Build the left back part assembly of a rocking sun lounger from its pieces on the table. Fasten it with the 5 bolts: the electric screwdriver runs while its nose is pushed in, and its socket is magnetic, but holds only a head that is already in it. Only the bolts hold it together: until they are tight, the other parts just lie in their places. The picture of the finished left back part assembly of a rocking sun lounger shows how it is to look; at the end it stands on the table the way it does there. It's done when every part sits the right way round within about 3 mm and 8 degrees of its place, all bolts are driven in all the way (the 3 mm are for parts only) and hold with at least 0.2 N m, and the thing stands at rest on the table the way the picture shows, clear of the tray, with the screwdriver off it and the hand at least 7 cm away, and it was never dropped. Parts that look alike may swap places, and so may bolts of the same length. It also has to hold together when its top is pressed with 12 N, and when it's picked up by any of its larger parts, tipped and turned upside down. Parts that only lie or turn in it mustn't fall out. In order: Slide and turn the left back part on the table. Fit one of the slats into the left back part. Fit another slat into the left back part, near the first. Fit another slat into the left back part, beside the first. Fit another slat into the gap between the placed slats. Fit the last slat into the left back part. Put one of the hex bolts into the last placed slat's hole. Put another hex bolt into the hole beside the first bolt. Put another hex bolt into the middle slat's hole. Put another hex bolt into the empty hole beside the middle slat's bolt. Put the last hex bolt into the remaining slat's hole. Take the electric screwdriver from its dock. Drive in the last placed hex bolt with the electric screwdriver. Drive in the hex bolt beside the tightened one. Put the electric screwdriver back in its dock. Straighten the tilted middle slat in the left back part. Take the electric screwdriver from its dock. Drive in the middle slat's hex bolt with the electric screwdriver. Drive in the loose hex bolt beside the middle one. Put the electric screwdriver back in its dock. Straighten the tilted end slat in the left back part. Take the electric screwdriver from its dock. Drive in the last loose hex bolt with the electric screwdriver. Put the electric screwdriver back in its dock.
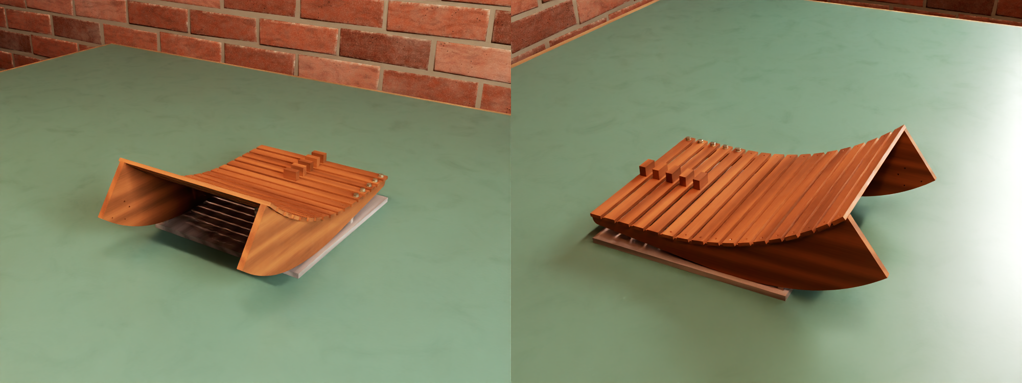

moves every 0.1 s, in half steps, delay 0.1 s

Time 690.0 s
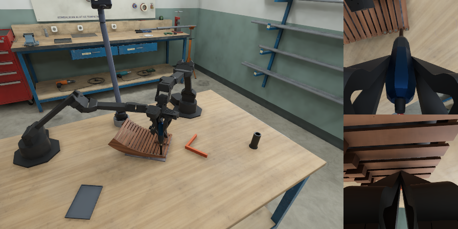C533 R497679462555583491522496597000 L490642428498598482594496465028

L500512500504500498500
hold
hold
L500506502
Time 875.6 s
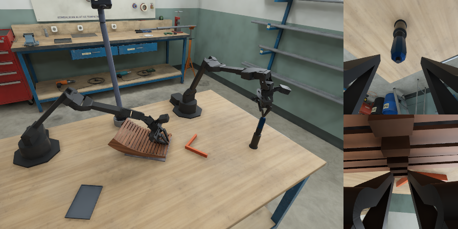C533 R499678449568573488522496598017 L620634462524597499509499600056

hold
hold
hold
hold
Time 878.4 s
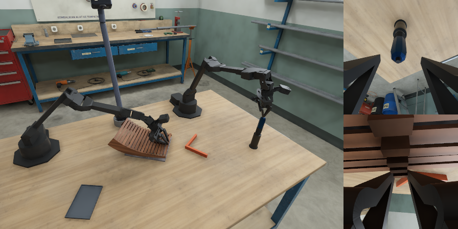C533 R499678449568573488522496598017 L620633462524597499509499600056

hold
hold
hold
hold
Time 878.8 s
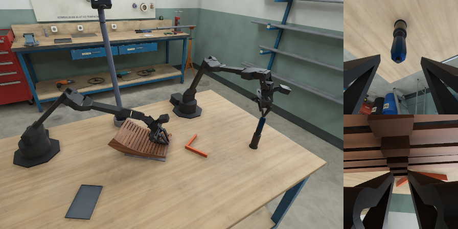C533 R499678449568573488522496598017 L620633462524597499509499600056

hold
hold
R511472507
R511472507501500494500
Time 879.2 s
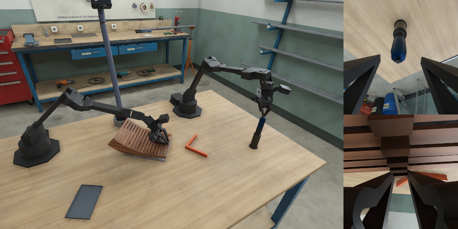C533 R499678449568573488522496598017 L620633462524597499509499600056

hold
hold
hold
hold
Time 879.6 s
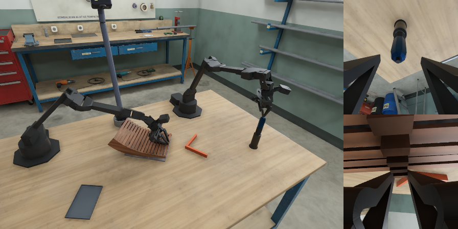C533 R499678449568573488522496597017 L620633462524597499509499600056

hold
hold
hold
hold
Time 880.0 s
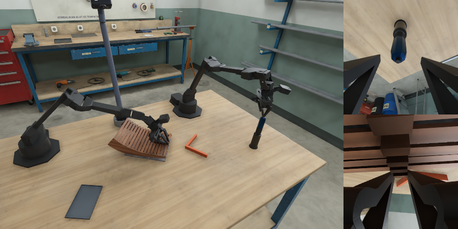C533 R499678449568573488522496597017 L620633462524597499509499600056

hold
hold
hold
hold
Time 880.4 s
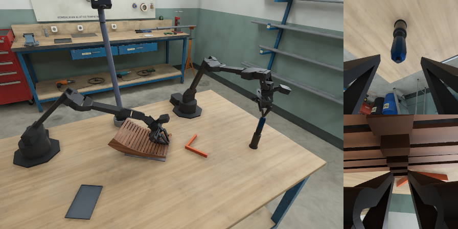C533 R499678449568573488522496597017 L620633462524597499509499600056

hold
hold
hold
hold
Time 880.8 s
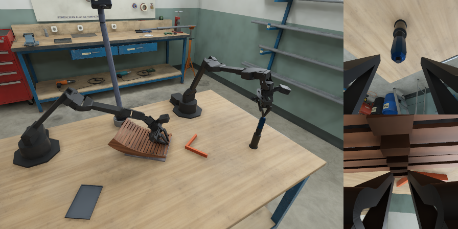C533 R499678449567573488522496597017 L620633462524597499509499600056

hold
hold
hold
hold
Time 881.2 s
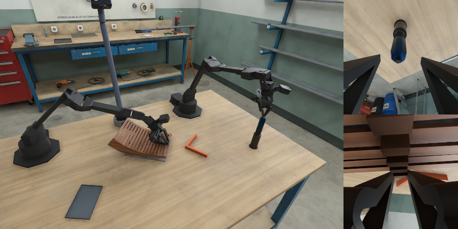C533 R499678449567573488522496597017 L620633462524597499509499600056

hold
hold
hold
hold
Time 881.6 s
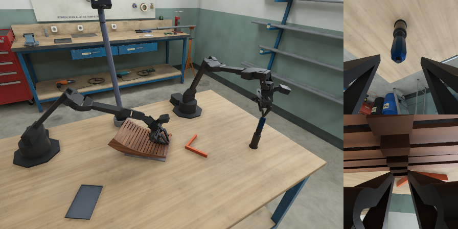C533 R499678449567573488522496597017 L620633462524597499509499600056

hold
hold
hold
hold
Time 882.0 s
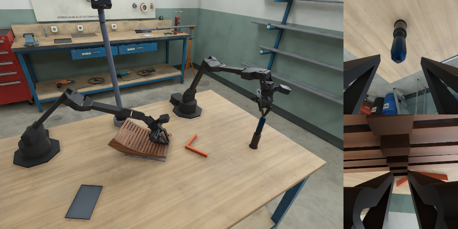C533 R499678449567573488522496597017 L620633462524597499509499600056

hold
hold
hold
hold
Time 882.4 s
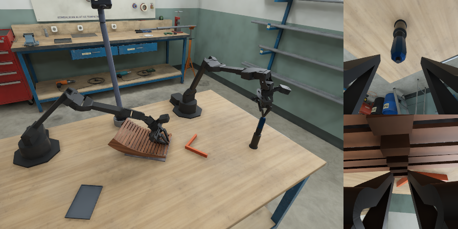C533 R499678449567573488522496597017 L620633462524597499509499600056

hold
hold
hold
hold
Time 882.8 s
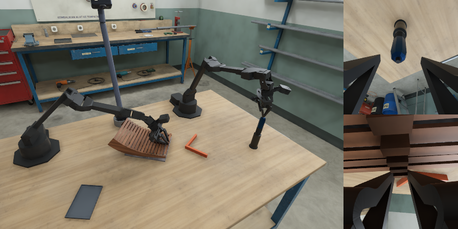C533 R499678449567573488522496597017 L620633462524597499509499600056

hold
hold
hold
hold
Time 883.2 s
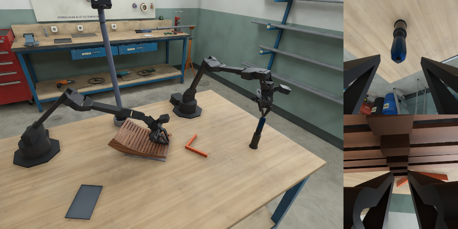C533 R499678449567573488522496597017 L620633462524597499509499600056

hold
hold
hold
hold
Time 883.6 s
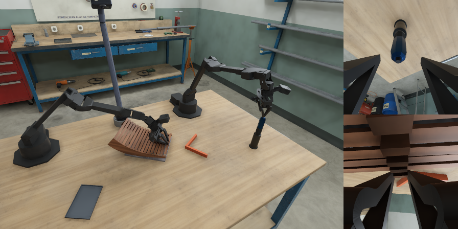C533 R499678449567573488522496597017 L620633462524597499509499600056

hold
hold
hold
hold
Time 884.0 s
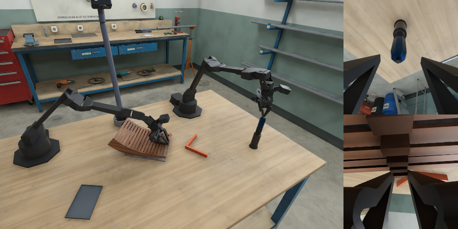C533 R499678449567573488522496597017 L620633462524597499509499600056

hold
hold
hold
hold
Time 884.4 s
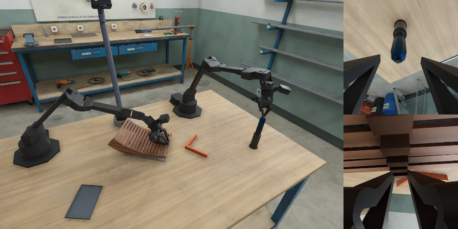C533 R499678449567573488522496597017 L620633462524597499509499600056

hold
hold
hold
hold
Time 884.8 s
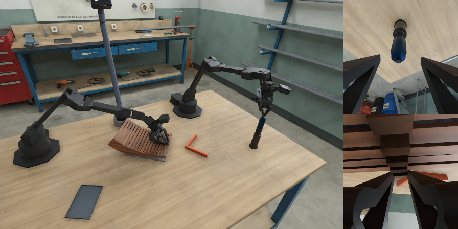C533 R499678449567573488522496597017 L620633462524597499509499600056

hold
hold
hold
hold
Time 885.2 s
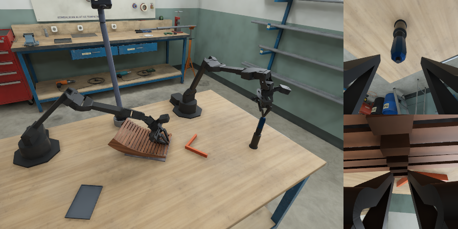C533 R499678449567573487522496597017 L620633462524597499509499600056

hold
hold
hold
hold
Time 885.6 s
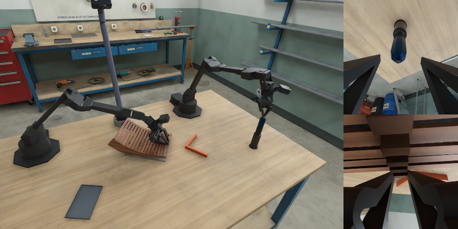C533 R499678449567573487522496597017 L620633462524597499509499600056

hold
hold
hold
hold
